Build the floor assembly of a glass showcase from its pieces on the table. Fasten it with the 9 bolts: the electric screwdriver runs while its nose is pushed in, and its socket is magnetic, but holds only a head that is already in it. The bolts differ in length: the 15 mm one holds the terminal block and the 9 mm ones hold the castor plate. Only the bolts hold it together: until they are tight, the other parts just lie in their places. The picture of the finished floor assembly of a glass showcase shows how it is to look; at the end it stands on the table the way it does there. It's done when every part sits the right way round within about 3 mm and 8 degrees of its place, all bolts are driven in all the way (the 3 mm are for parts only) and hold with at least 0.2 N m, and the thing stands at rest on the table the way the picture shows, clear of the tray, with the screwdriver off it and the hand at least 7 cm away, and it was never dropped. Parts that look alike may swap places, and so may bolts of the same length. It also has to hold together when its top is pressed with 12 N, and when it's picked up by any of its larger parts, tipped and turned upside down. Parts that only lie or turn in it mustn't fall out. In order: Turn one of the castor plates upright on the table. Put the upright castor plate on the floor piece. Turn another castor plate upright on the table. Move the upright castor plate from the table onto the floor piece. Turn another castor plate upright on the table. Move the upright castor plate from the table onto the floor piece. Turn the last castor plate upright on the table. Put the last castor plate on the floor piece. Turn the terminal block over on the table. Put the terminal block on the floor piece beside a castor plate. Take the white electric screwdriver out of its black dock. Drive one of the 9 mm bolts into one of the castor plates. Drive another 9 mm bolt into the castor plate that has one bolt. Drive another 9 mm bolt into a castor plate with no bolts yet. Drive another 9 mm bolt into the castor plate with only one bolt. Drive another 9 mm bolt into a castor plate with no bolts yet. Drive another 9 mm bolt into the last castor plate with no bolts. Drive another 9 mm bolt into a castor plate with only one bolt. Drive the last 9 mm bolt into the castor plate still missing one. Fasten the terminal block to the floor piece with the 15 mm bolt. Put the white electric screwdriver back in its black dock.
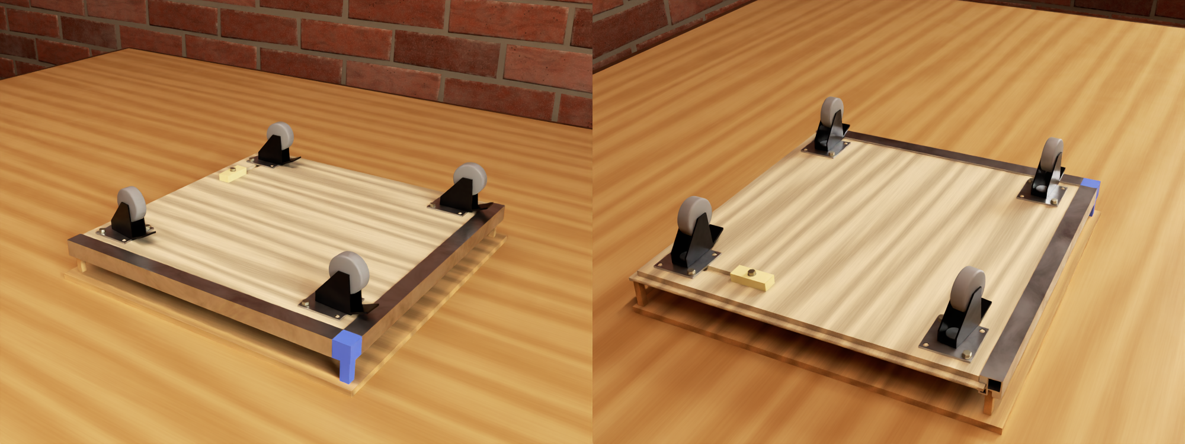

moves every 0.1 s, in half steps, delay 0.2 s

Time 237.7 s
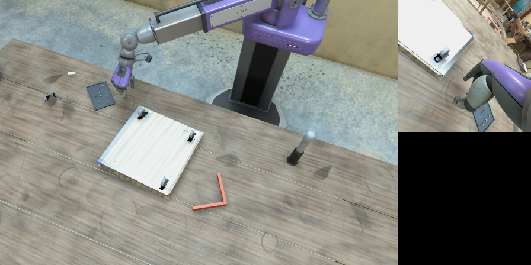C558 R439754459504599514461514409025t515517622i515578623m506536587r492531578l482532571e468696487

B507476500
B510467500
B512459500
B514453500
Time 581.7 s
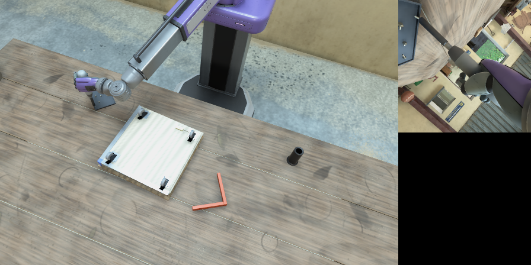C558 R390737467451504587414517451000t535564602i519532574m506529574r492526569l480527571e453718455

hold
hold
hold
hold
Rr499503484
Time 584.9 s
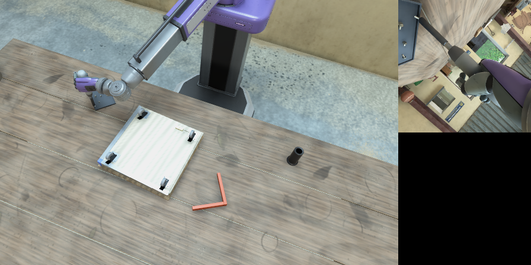C558 R390737467451504587414517451000t535564602i519532574m506529574r492526569l480527571e453718455

hold
R500496500
hold
R502492502
R502488502
R502486502
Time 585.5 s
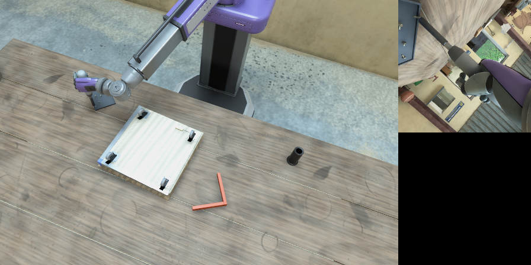C558 R390737467451504587414517451000t535564602i519532574m506529574r492526569l480527571e453718455

R502488502r499503484
R502492502
hold
hold
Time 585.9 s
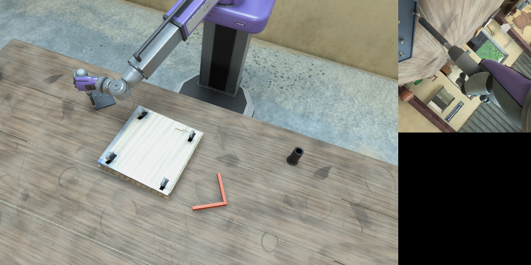C558 R390735467451504587414517451000t535564602i519532574m506529574r492526569l480527571e453716455

R500496502
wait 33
Rl503499477
hold
hold
hold
Rl502499477
hold
hold
hold
hold
hold
hold
hold
hold
hold
hold
hold
hold
hold
hold
hold
hold
Rr500503484
hold
hold
hold
Rr499503484
hold
hold
hold
hold
hold
hold
hold
hold
R498496498498498500500
R495494490
R491492485500496500500
R489492485500494500500
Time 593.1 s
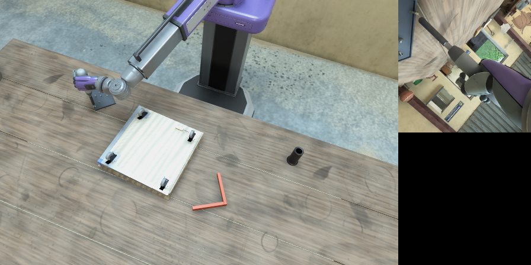C558 R390735466451504587415517451000t535564602i519532574m506529574r492526569l481527571e453716454

R491494489r499503484
hold
hold
hold
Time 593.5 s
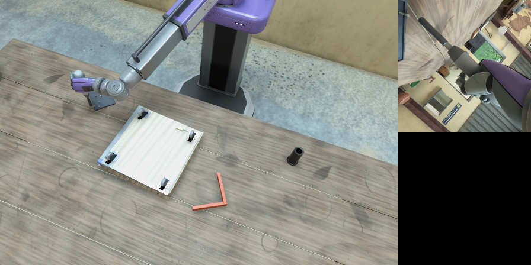C558 R388734463448503586416517449000t535564602i519532574m506529574r492526569l481527571e452716453

hold
hold
hold
hold
hold
hold
hold
hold
hold
Rl502499478
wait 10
Rl503499477
hold
hold
hold
hold
Rl502499478
hold
hold
hold
hold
hold
hold
hold
hold
R500500504
R498502506
R498502506
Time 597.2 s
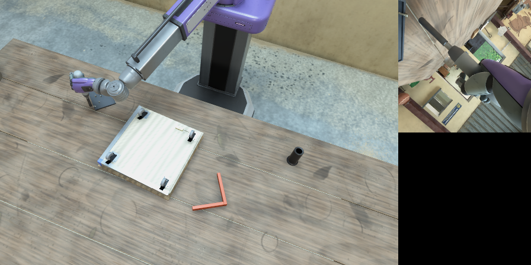C558 R387734463448503586416517449000t535564602i519532574m506529574r492526569l480527571e452716453

R499502506
hold
hold
hold
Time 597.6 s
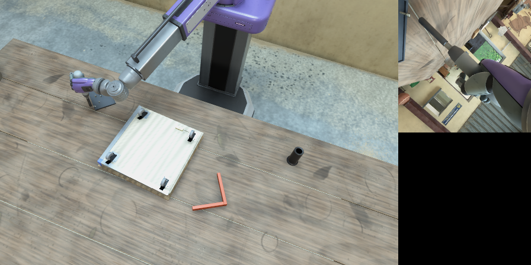C558 R387735464448503586416517449000t535564602i519532574m506529574r492526569l480527571e451717454

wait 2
R502498502
R502500502
R500504502
R498512502
R500514504
R504508504
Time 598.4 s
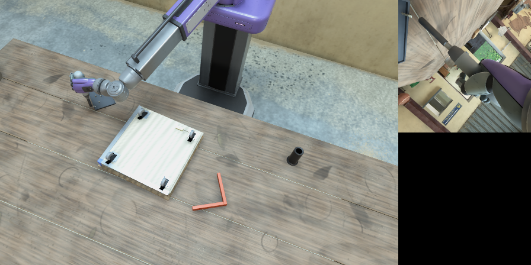C558 R387736464448503586416517449000t535564602i519532574m506529574r492526569l480527571e451719454

R506502504
R507498507
R509496507
R509496507
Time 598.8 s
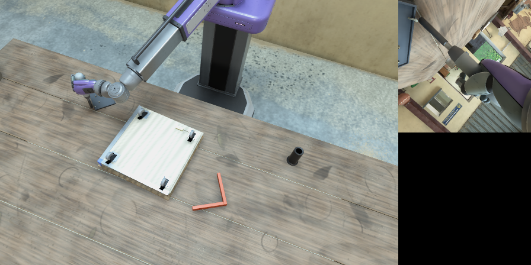C558 R388738465448503586416517449000t535564602i519532574m506529574r492526569l480527571e452720455

R508498505
R506498504
R504496502
R498492500
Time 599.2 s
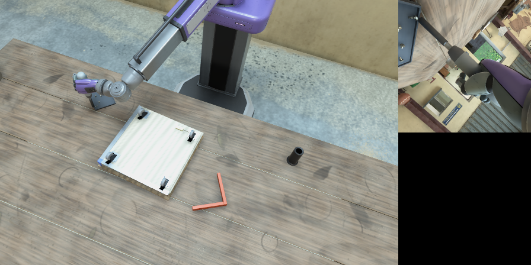C558 R389738466448503586416517449000t535564602i519532574m506529574r492526569l480527571e453720455

R496488498
R498482500
R502480502
hold
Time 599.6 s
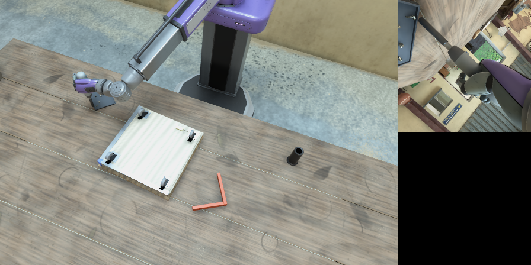C558 R389737465448503586416517449000t535564602i519532574m506529574r492526569l480527571e453718455

hold
R500498502498500500500
hold
hold
hold
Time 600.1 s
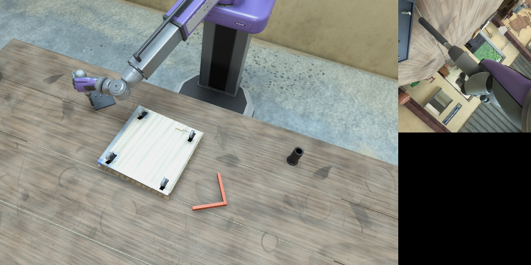C558 R389735465448503586416516449000t535564602i519532574m506529574r492526569l480527571e453717455

R500492498
R500490496
R501490494
R501492494
R500494496
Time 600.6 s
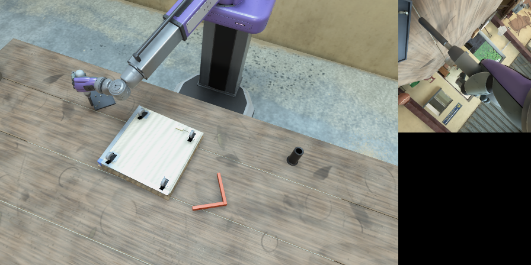C558 R389734464448503586416516449000t535564602i519532574m506529574r492526569l480527571e453716454

hold
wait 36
R504498502
R508500505
R513502507498502498500
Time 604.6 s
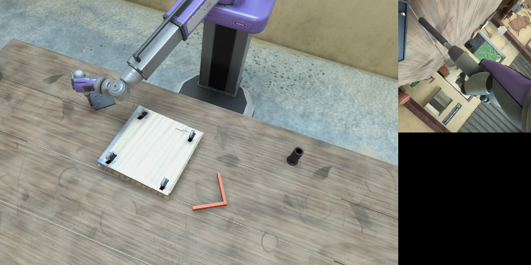C558 R389734464448503586416516449000t535564602i519532574m506529574r492526569l480527571e453716454

R517502507
R516502505498502500500r499503485
hold
hold
